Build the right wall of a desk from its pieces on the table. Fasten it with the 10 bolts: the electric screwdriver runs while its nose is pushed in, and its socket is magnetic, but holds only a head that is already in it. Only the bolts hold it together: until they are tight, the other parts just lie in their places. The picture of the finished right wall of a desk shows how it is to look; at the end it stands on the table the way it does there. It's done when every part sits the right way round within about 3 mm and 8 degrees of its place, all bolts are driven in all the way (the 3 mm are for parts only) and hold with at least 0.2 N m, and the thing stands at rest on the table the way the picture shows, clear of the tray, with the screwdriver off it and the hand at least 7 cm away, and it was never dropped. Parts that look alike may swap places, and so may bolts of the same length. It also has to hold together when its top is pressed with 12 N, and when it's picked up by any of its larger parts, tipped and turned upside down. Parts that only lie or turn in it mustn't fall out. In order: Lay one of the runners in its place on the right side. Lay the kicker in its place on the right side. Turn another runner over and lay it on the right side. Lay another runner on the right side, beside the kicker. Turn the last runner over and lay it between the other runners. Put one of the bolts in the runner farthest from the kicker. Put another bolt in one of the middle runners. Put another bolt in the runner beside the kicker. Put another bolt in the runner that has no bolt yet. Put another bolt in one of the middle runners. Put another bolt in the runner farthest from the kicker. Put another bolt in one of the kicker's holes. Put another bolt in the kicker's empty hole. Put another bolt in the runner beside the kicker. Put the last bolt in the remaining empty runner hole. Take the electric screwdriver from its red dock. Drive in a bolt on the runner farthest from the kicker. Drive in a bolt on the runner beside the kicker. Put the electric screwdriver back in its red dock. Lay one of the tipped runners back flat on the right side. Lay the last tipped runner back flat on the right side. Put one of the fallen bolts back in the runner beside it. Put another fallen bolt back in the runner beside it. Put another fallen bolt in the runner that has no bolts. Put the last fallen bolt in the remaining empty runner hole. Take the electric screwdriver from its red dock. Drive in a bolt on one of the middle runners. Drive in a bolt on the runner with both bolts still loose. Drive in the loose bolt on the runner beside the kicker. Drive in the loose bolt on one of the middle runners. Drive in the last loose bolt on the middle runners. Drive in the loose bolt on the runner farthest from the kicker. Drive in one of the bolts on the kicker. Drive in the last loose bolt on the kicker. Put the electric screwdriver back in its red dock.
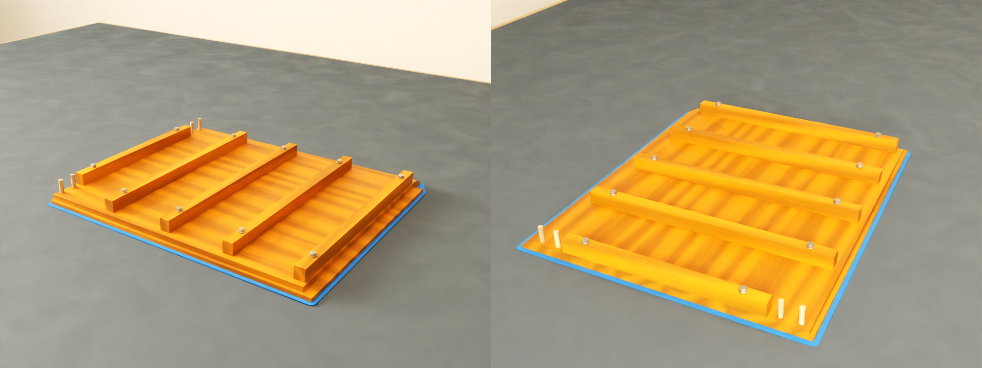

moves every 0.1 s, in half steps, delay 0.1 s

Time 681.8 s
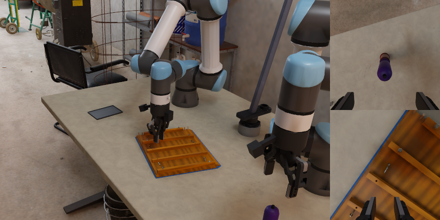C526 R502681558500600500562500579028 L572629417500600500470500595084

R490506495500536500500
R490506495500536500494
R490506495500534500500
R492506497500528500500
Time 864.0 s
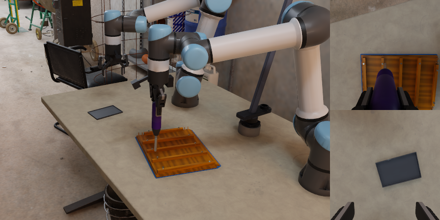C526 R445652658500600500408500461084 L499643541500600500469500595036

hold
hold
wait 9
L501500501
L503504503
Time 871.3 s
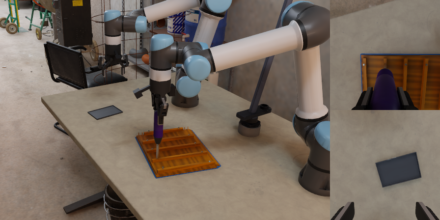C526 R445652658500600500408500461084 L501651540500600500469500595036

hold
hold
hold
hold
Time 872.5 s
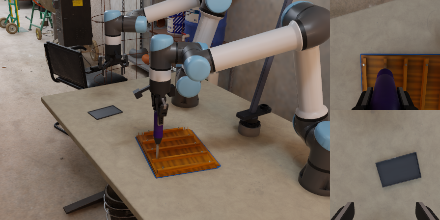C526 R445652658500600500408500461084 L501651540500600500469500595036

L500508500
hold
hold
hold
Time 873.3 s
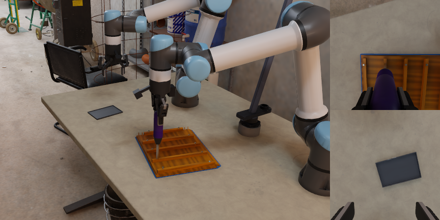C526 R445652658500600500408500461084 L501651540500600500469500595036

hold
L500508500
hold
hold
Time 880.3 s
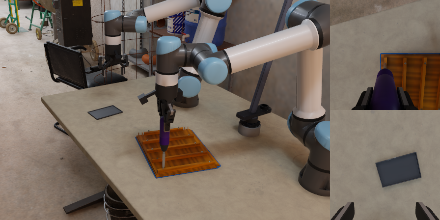C526 R445652658500600500408500461084 L506648523500600501469499595036

L500508500
hold
L500506500
hold
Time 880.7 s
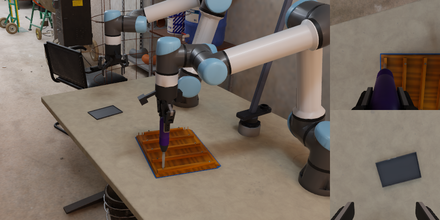C526 R445652658500600500408500461084 L506648523500600501469499595036

L501508499
hold
L501506499
L500506500
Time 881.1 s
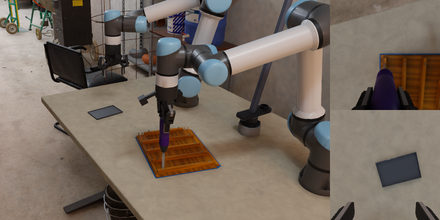C526 R445652658500600500408500461084 L506649523500600501469499595036

L500508500
hold
hold
L501506499
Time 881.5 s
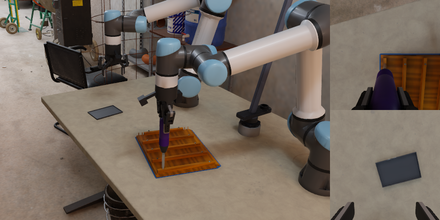C526 R445652658500600500408500461084 L506649523500600501469499595036

L501508499
hold
hold
hold
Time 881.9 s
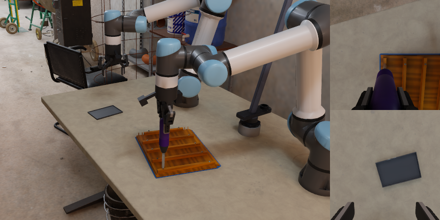C526 R445652658500600500408500461084 L506649523500600501469499595036

L501508499
hold
hold
L500508500
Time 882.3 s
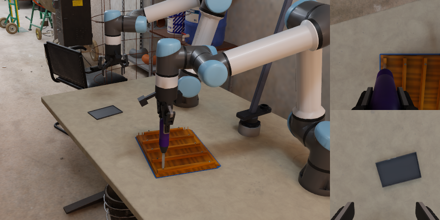C526 R445652658500600500408500461084 L506650523500600501469499595036

hold
hold
L503508500
hold
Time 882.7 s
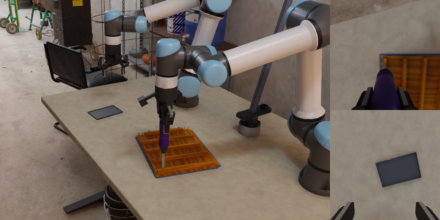C526 R445652658500600500408500461084 L506650523500600501469499595036

hold
hold
L501508499
hold
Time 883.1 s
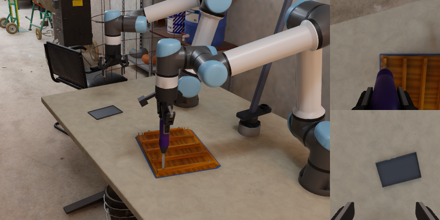C526 R445652658500600500408500461084 L506650523500600501469499595036

hold
hold
hold
L500508500
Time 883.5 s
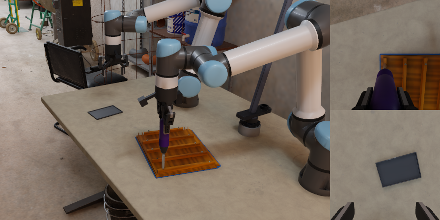C526 R445652658500600500408500461084 L506650523500600501469499595036

hold
L501508499
hold
hold
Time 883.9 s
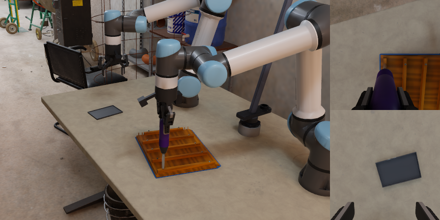C526 R445652658500600500408500461084 L506650523500600501469499595036

hold
hold
L501508499
hold
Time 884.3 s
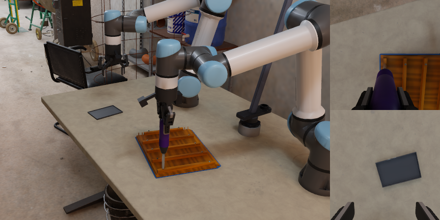C526 R445652658500600500408500461084 L506650523500600501469499595036

hold
hold
L500508500
hold
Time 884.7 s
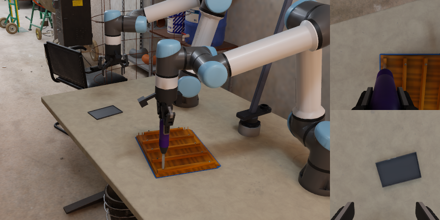C526 R445652658500600500408500461084 L506650523500600501469499595036

hold
L503508500
hold
hold
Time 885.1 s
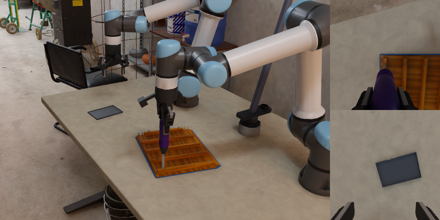C526 R445652658500600500408500461084 L506650523500600501469499595036

L501508499
hold
hold
hold
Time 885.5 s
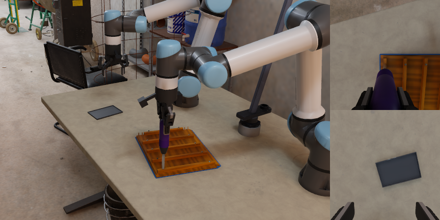C526 R445652658500600500408500461084 L506651523500600501469499595036

hold
L501508499
hold
hold
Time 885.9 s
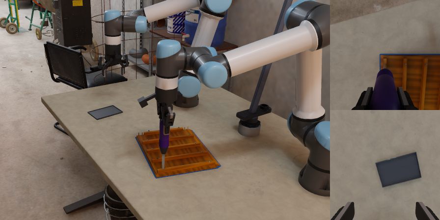C526 R445652658500600500408500461084 L506651523500600501469499595036

L500508500
hold
hold
L501508499
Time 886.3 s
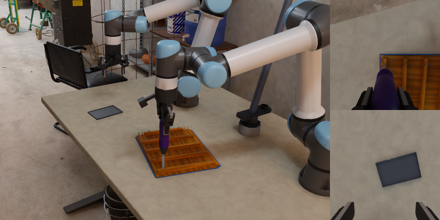C526 R445652658500600500408500461084 L506651523500600501469499595036

hold
hold
hold
L501508499
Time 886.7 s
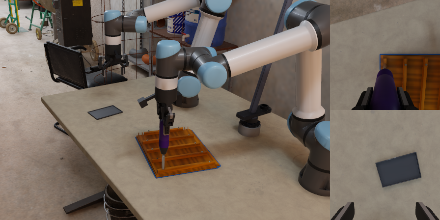C526 R445652658500600500408500461084 L506651523500600501469499595036

hold
hold
L501508499
hold
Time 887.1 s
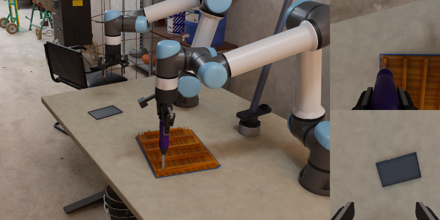C526 R445652658500600500408500461084 L506651523500600501468499595036

L501508499497502500500
hold
hold
hold
hold
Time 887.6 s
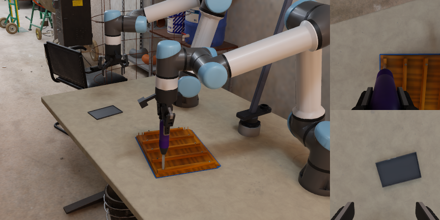C526 R445652658500600500408500461084 L506651523500600501469499595036

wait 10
L501504499
L501498499
L501490499
L501480501
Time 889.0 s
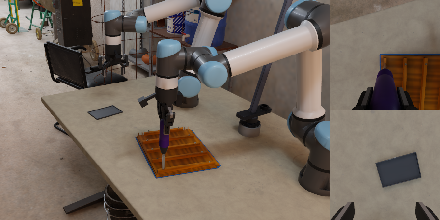C526 R445652658500600500408500461084 L506650523500600501469499595036

L502466506
L503460516
L505468533
L508478551
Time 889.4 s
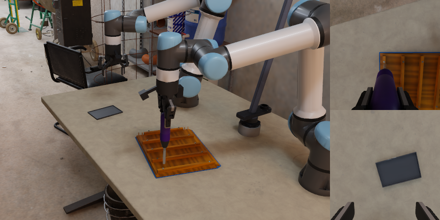C526 R445652658500600500408500461084 L507644525500600500469500595036

L513488566
L515494577
L516498582
L516496585
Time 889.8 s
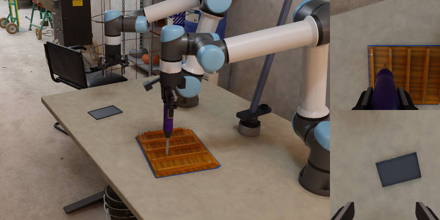C526 R445652658500600500408500461084 L510642540500600500469500595036

L513496584
L515498586
L516500587
L516498587
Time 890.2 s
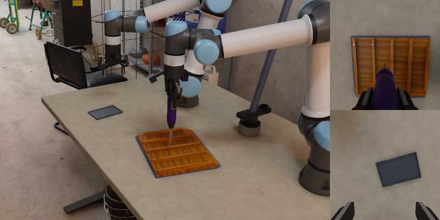C526 R445652658500600500408500461084 L514642559500600500469500595036

L515500589
L515500586
L515500586
L512498586
